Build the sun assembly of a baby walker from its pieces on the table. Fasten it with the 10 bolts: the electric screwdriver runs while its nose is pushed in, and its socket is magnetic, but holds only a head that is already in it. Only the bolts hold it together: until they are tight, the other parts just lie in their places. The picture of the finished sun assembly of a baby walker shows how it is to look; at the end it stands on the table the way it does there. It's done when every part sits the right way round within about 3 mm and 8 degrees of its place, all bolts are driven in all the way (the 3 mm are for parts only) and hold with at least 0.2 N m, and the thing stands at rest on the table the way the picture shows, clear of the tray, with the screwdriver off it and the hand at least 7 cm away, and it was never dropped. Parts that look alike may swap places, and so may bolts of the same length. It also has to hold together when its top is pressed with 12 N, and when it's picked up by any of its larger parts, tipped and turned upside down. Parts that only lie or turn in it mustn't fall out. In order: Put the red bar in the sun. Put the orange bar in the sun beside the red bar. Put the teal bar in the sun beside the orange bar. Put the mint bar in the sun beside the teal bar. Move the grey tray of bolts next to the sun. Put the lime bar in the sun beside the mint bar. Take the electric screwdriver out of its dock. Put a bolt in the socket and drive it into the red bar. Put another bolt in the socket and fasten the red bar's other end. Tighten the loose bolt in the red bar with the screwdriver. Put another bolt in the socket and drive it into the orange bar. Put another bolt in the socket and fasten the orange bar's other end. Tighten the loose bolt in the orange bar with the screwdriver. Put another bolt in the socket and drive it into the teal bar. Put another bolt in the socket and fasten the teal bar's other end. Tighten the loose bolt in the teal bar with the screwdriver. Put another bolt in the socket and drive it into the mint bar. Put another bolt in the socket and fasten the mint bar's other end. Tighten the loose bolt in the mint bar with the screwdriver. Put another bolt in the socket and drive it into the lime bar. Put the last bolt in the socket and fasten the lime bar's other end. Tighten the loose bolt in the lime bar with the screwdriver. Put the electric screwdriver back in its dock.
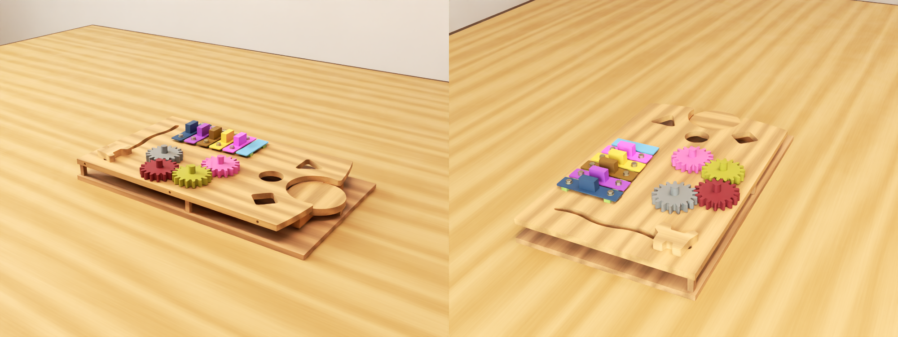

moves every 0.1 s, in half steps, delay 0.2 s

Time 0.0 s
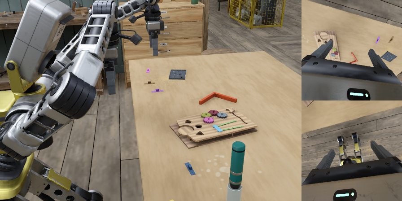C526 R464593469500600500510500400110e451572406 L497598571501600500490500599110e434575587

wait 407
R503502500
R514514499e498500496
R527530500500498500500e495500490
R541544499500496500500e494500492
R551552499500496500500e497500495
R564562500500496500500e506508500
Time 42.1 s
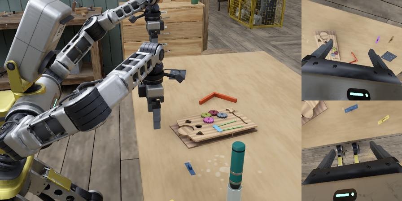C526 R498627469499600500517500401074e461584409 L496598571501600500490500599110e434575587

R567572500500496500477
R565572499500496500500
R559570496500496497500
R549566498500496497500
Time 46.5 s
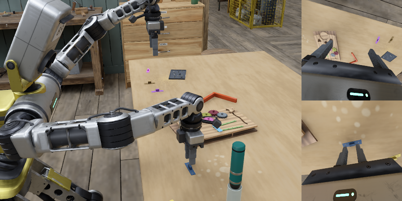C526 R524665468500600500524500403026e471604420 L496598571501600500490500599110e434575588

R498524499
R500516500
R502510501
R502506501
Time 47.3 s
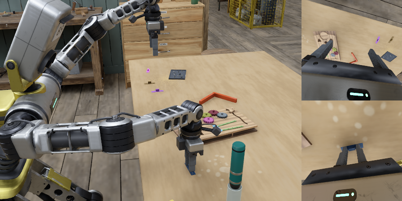C526 R524672468500600500524500403026e471607420 L497598571501600500490500599110e434575588

hold
R500500500500500500486
hold
hold
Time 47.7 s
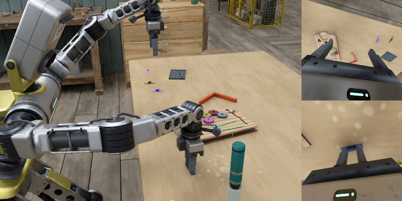C526 R524672467500600500524500403026e471607420 L497598571501600500490500599110e434575588

hold
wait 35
R500494500
R498476499
R497456500
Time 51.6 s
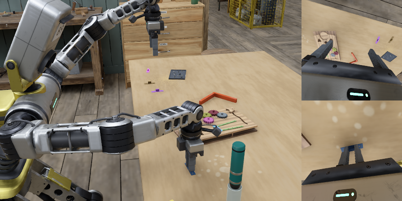C526 R524672467500600500524500403017e471607420 L497598571501600500490500599110e434575588

R499444502
R499440502
R500444500
R500452500
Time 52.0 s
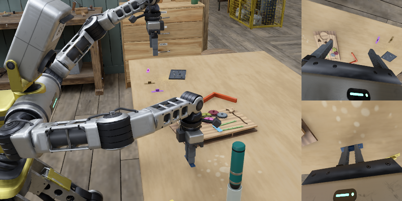C526 R524661467500600500524500403017e470602419 L497598571501600500490500599110e434575588

R502464501
R503478500
R501490498
hold
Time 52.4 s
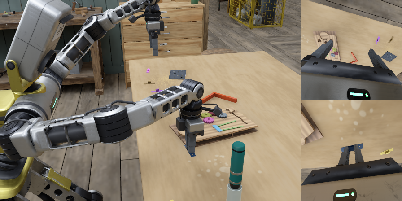C526 R524652467500600500524500403017e470598420 L497598571501600500490500599110e434575588

hold
R500500500
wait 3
R500500503 L499500502 B500500503
R502500510 L493500508500498500500 B500500511
R501500523500496500500 L487500518500496500500 B500500520
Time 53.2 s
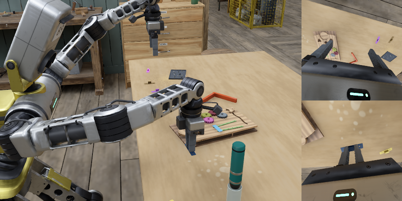C526 R524652468500600500525500403017e470598421 L496598571501600500489500599110e433575588

R502500534500492500500 L482500527500494500500 B500500528
R502500537500492500500 L478500528500492500500 B501500536
R502500537500494500500 L476500527500492500500e474500517 B501500545
R501500538500494500500 L475500526500492500500 B501500552
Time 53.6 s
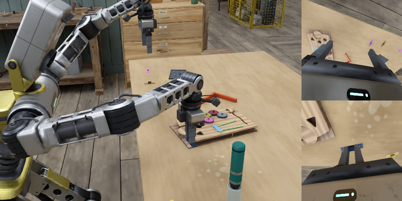C526 R526652490499600500539500408017e476599434 L483598588501600501475500597110e421576595

R498498536500492500500 L473500524500494500500 B500500558
R496498531501494498500 L476500521500494500500e475498510 B500500564
R495500527501494498500e492496527 L477500517500494500500 B501500569
R495500524498494499500 L479498511500496500500e481498507 B501500573
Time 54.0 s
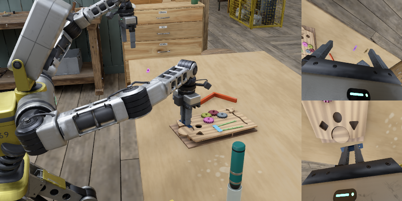C526 R523652519499600500556501417017e483600459 L461598607501600501455500589110e396576603

R496498520500496500500 L482500511499496502500 B501500576
R494500516 L483498507500496500500 B501500579
R494502513500498500500 L488500505 B501500580
R495500509 L492500503500498500500 B501500580
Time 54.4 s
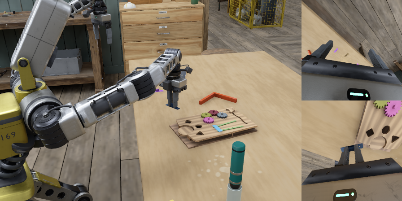C526 R508652560499600500578500438017e485599488 L423598625501600501431500572110e365576604

R497500503501498498500 B501500580
B501500578
R503498497 L504500498 B501500575
R505498494500502500500 L508500499500502500500 B501500571
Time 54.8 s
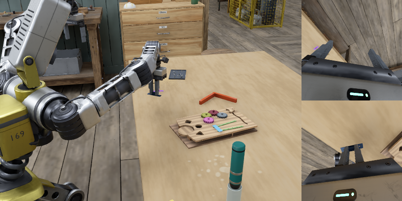C526 R490652586500600500590500457017e481599515 L392598631500600501417500555110e337576597

R511500491500504500500 L514500499500504500500 B501500567
R515500489500504500500 L518500500500504500500 B501500561
R518500486500504500500 L521500503500504500500 B501500555
R520500483500506500500 L524498503500504500500 B500500549
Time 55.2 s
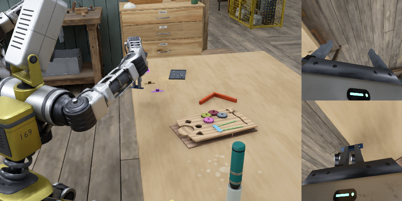C526 R468652607500600500597500476017e476599534 L363598630501600501407500537110e318576586

R523500483500506500500 L527498502500506500500 B500500541
R526498483502506501500 L530500505500506500500 B500500533
R530500481499506502500 L534502506502506501500 B501500525
R531500480499508502500 L537500506502508501500e531504514 B501500516
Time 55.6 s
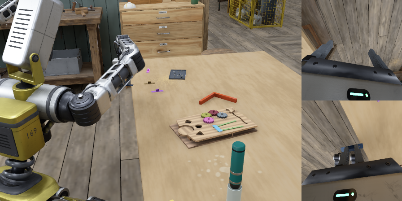C526 R459652613500600500599500483017e476598542 L353598628501600501405500530110e311575579

R531500480500508500500 L537500509500508500500 B500500507
R534500476500508500500 L539500507500508500500 B505500498
R534500476500508500500 L539498505500508500500 B516500490
R533502481500508500500 L539502507499508502500 B530500482
